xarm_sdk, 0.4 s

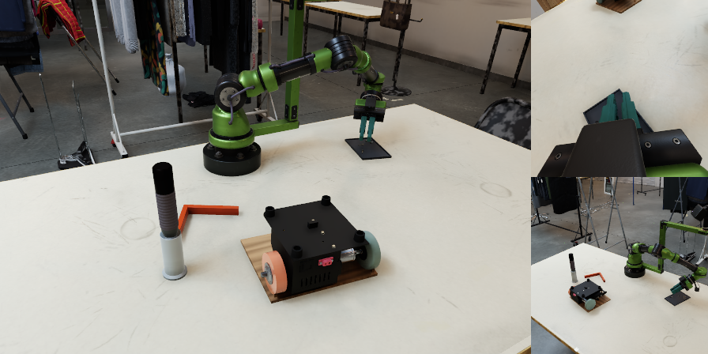R 113 401 57, 60 -56 -57, -69 -73 0, 12. Camera 999 -427 557, -77 42 -49, 47 88 2
arm.set_servo_cartesian([113.3, 400.6, 57.3, -180.0, -55.1, -43.4])
arm.set_gripper_position(109)

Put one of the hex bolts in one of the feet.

arm.set_servo_cartesian([111.5, 399.6, 25.6, -180.0, -55.1, -43.4])
